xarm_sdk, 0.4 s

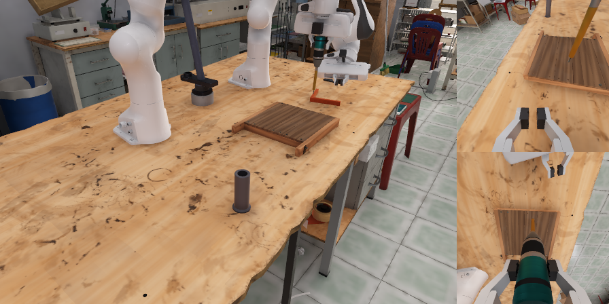R 462 126 290, 0 0 -100, 100 0 0, 35. L 516 250 127, 21 -87 -46, -98 -20 -6, 10. Camera 935 -1072 560, -51 70 -50, 80 59 0
right.set_servo_cartesian([461.9, 126.0, 289.8, 179.7, 0.1, 90.0])
right.set_gripper_position(377)
left.set_servo_cartesian([515.8, 250.2, 126.8, -172.4, -62.6, -84.9])
left.set_gripper_position(103)

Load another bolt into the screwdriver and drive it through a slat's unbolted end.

right.set_servo_cartesian([441.7, 123.2, 240.7, 179.8, 0.1, 90.1])
right.set_gripper_position(3)
left.set_servo_cartesian([532.2, 316.8, 120.8, -166.8, -42.1, -106.9])
left.set_gripper_position(105)
